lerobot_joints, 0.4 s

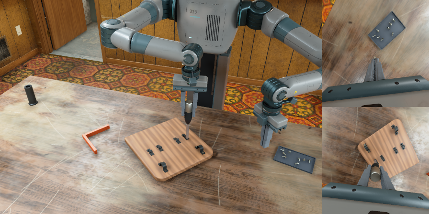R joints 91 12 -94 99 -90 86 77, 547 41 164, 0 0 -100, 19 -98 0, 32. L joints 66 57 -74 109 76 -94 3, 539 358 76, -6 5 -100, 73 68 -1, 3. Torso joints 691. Base. Camera 1486 259 857, -77 -28 -57, -33 94 -1
{"right_j1.pos": 90.6, "right_j2.pos": 11.5, "right_j3.pos": -94.2, "right_j4.pos": 98.9, "right_j5.pos": -90.1, "right_j6.pos": 86.0, "right_j7.pos": 76.7, "right_grip.pos": 25, "left_j1.pos": 65.6, "left_j2.pos": 56.8, "left_j3.pos": -74.1, "left_j4.pos": 108.8, "left_j5.pos": 76.4, "left_j6.pos": -93.9, "left_j7.pos": 3.0, "left_grip.pos": 2, "t1.pos": 691.2, "forward.pos": 0.0, "left.pos": 0.0, "turn_left.pos": 0.0}

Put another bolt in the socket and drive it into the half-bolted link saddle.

{"right_j1.pos": 90.2, "right_j2.pos": 11.5, "right_j3.pos": -94.7, "right_j4.pos": 99.1, "right_j5.pos": -90.9, "right_j6.pos": 85.5, "right_j7.pos": 77.0, "right_grip.pos": 17, "left_j1.pos": 67.6, "left_j2.pos": 47.2, "left_j3.pos": -74.6, "left_j4.pos": 97.0, "left_j5.pos": 84.7, "left_j6.pos": -103.9, "left_j7.pos": 35.6, "left_grip.pos": 0, "t1.pos": 692.1, "forward.pos": 0.0, "left.pos": 0.0, "turn_left.pos": 0.0}
